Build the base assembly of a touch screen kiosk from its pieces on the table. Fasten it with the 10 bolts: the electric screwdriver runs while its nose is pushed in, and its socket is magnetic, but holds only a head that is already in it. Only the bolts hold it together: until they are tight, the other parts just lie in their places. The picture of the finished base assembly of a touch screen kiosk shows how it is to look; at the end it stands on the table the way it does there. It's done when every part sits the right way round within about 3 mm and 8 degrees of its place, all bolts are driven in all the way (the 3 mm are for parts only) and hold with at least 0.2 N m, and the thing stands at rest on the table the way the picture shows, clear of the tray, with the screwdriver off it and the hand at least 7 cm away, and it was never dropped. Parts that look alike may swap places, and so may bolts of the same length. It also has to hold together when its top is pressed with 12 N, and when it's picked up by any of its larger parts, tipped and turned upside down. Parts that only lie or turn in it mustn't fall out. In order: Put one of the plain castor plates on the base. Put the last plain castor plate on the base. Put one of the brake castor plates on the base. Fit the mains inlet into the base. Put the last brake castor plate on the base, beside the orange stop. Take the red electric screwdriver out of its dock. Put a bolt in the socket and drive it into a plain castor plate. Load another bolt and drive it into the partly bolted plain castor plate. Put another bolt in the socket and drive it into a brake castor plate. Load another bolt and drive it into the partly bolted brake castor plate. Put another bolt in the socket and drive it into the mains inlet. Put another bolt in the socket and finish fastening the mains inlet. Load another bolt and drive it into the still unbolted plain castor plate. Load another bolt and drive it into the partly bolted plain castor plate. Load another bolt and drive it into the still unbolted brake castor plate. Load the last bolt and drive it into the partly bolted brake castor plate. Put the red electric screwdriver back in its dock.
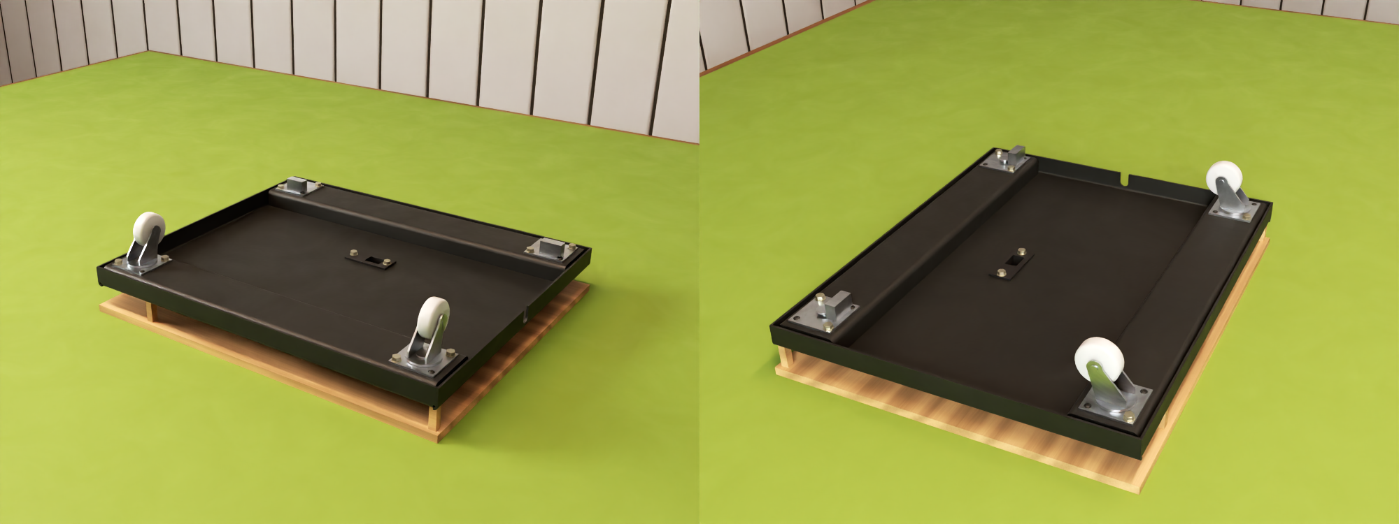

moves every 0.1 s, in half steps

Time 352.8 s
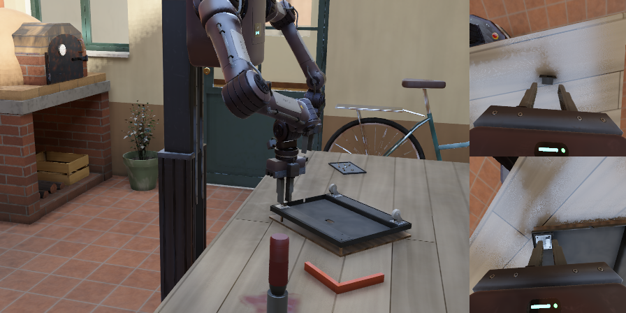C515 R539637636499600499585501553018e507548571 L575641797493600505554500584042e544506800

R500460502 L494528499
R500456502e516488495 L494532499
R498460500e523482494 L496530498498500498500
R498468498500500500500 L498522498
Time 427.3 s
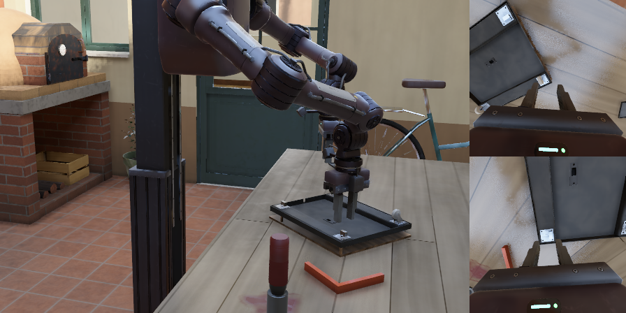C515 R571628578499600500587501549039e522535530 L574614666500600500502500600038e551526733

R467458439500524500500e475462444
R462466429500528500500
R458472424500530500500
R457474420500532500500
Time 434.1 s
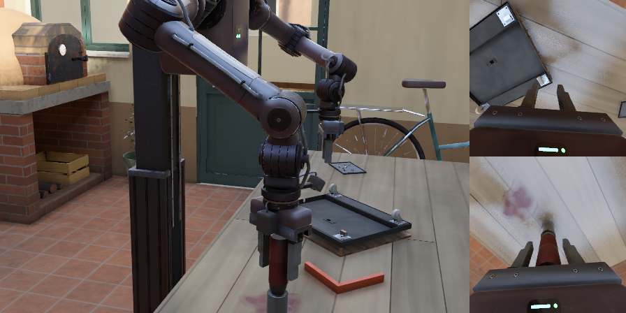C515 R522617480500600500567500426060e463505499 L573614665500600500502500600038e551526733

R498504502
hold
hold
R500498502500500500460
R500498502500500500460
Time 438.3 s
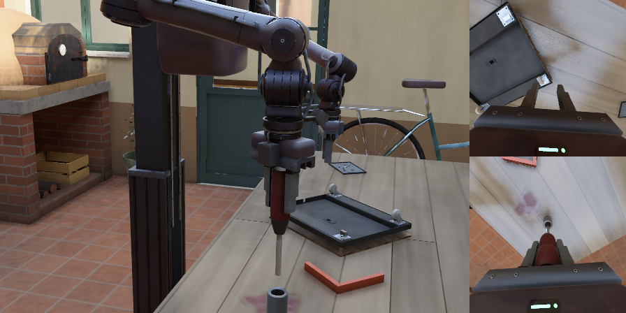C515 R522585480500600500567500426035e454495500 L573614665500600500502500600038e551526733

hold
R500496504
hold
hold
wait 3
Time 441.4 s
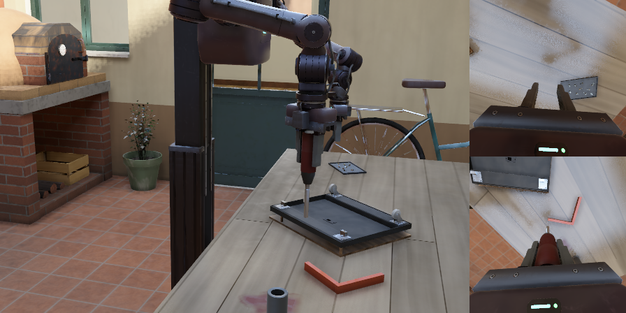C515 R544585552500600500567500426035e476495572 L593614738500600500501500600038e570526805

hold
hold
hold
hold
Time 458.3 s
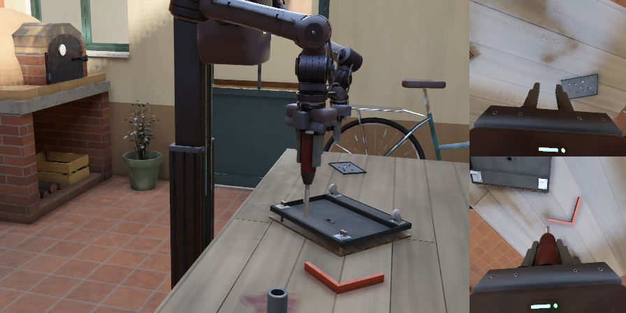C515 R544585552500600500567500426035e476495572 L594614738500600500509500600025e570526805

L504492518500548500500
L508492525500564500500
L510490529500578500500
L511490531500588502500
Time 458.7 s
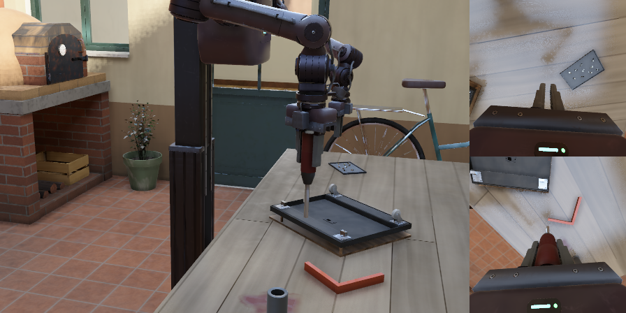C515 R544585552500600500567500426035e476495572 L596612743500600500557500582010e569522808

L511490531500590502500
L509492531500590500500
L510494529500590500500
L510496529500590502500
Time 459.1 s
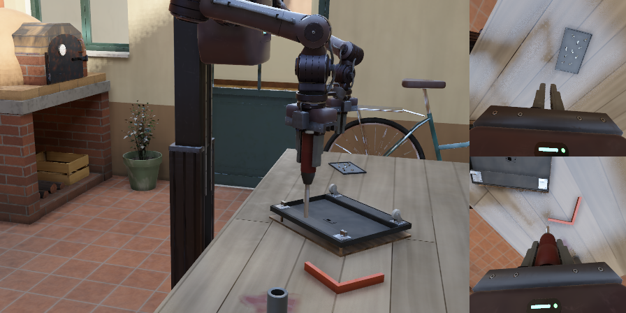C515 R544585552500600500567500426035e476495572 L598610749500600501596500527010e567518811

L509498531500590502500
L509500531500590500500
L510500529498590500500e497482508
L511500531498590502500
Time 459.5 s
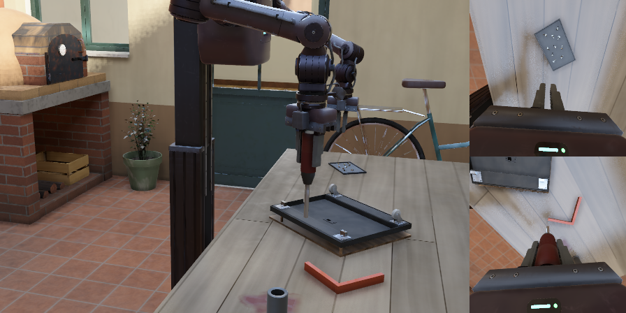C515 R544585552500600500567500426035e476495572 L601610756499600501591501459010e566515813

L513500531500590502500
L511500531500590500500
L510498529500590500500
L509500531500590502500
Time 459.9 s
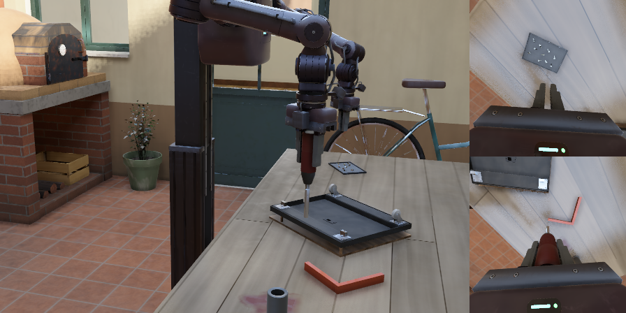C515 R544585552500600500567500426035e476496572 L604610762499600502545502411010e564512815

L511508531500590502500
L511522531498592502500
L512542529498590502500
L512558529498590502500
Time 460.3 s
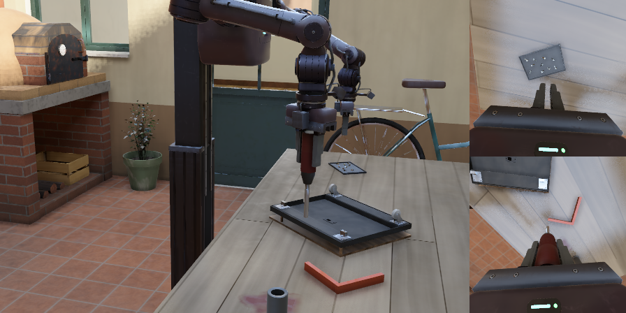C515 R544585552500600500567500426035e476496572 L607617768498600502477502403010e563512815

L512574529500592500500
L512586529500588500500e520524480
L508588527498582502500
L508580523498570500500
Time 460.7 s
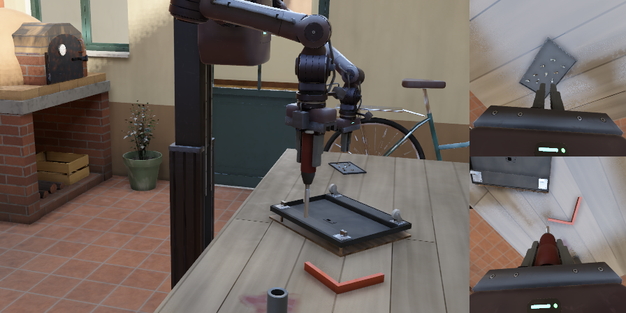C515 R544585552500600500567500426035e476496572 L610636774498600502423500436010e567518811

L503570516500552500500
L501554512500532500500
L499534506500516500500
L498518504
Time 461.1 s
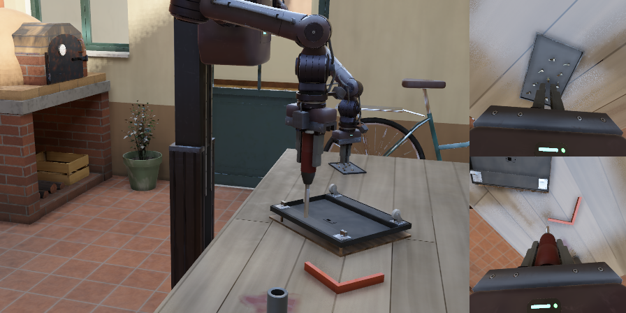C515 R544585552500600500567500426035e476496572 L610647775499600503411500454010e570523807

L498506502
hold
hold
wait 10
L500504502498496498500
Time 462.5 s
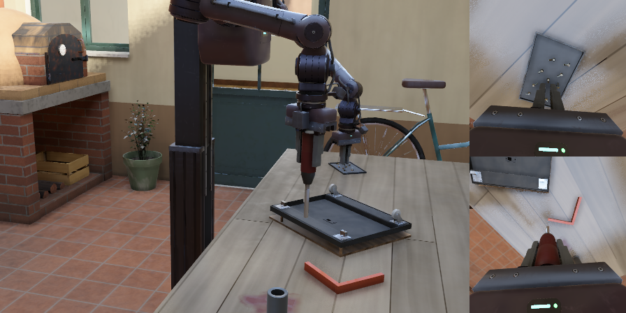C515 R544585552500600500567500426035e476496572 L610647775499600503412500453010e570524807

L500510500498490498500
L498514500498490500500
L498514500498492500500
L498510502
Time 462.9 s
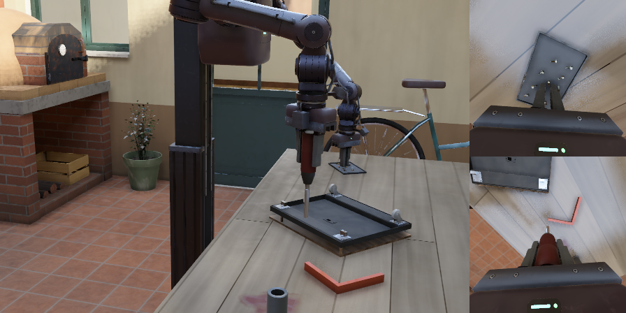C515 R544585552500600500567500426035e476496572 L610650775499600502415500447010e570525806

L498506502500498498500
hold
hold
hold
hold
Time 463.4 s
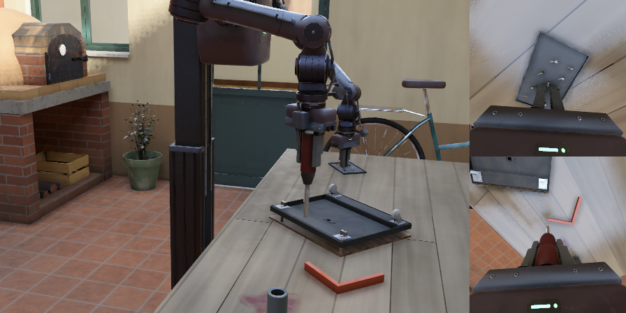C515 R544585552500600500567500426035e476496572 L610650775500600502415501447010e569526806

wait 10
L498504502500500500490
hold
hold
hold
hold
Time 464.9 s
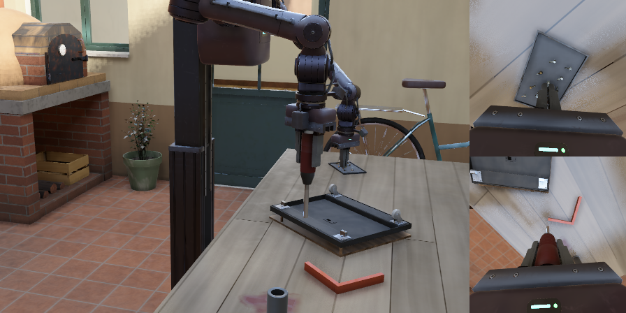C515 R543585552500600500567500426035e476496572 L609650775500600501415501447002e569526806

hold
hold
hold
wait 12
R501496506 L500502504
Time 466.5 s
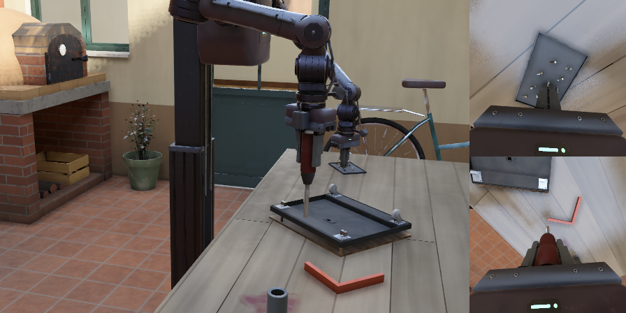C515 R544585552500600500567500426035e476496572 L610650775500600501415501447002e569526806

R504498518502500500500 L502496504
R511500535502500502500 L500488502
R519500556504500504500 L495476494498500498500
R526500572508500505500 L490470481494500498500
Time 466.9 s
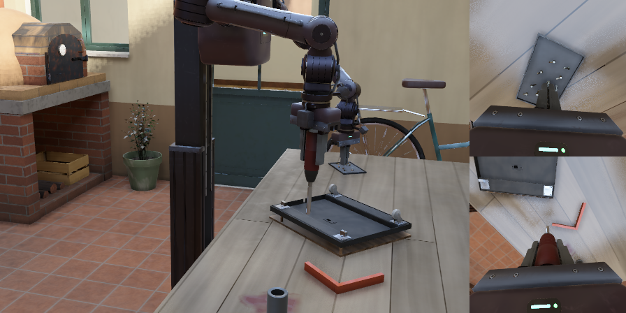C515 R547586561498600503567504426035e478497571 L609647774501600501415501447002e569524807

R533502587510500505500 L485470465488500495500
R536504593510500505500e551524492 L480476446485500491500
R536506593509500507500e557518495 L474486430481500486500
R534508591509500507500e561512495 L471492419477500484500
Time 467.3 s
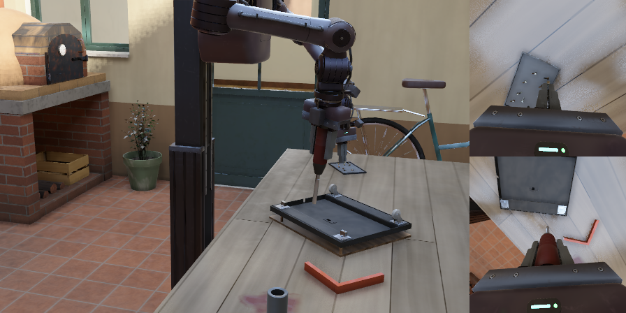C515 R555588581493599510567512427035e488502570 L605642760509599488416501446002e565521811

R536508593509500507500 L467496413475498484500
R538502596510500505500e570510502 L467496413475498486500
R536504595510500505500e574500504 L469496413475500484500
R536508591510500505500e578494507 L469496411475500484500
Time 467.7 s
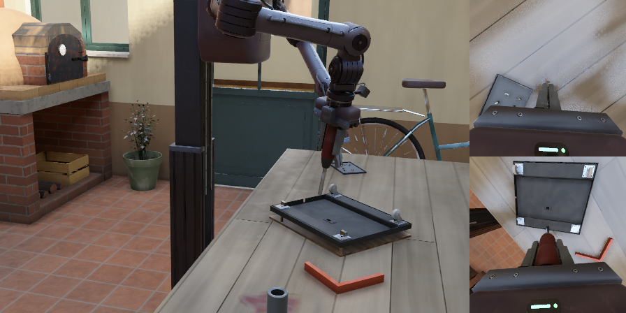C515 R564590601489598517566520428035e502503570 L598642741520594471416501446002e562523812

R536508591510500505500e581490513 L466494409475500484500
R538504594510500505500e585484517 L468490409475500484500
R536508593509500507500e586482523 L467494411475498484500
R534508591509500507500 L465496411475498484500e496548480
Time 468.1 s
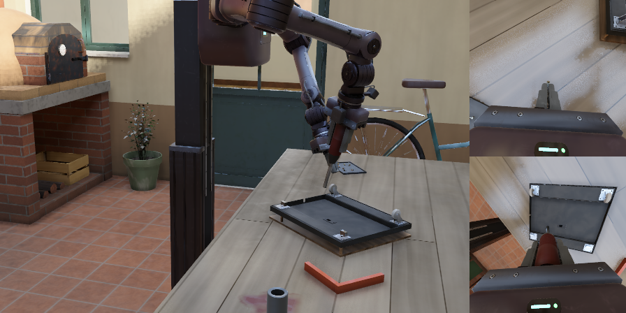C515 R573592622484596524565529429035e520500574 L591640721531584455417501444002e561530810

R538502592510500505500 L465492411473500482500
R536504591510500505500 L465496417475500484500
R532508591510500505500 L468496425479498486500
R534506591510500505500 L477494436483498489500
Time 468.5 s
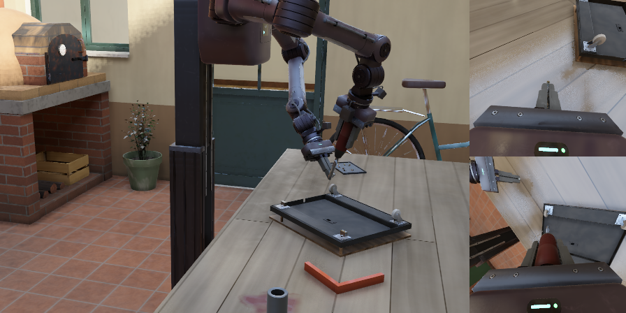C515 R581594642480593531563536432035e535503582 L585639703540571442417500444002e559540804

R536504593510500505500 L482496454487500491500
R536506595509500507500 L488498473493500493500
R538504598509500507500 L493498487
R536504595510500505500 L498498496498500500500
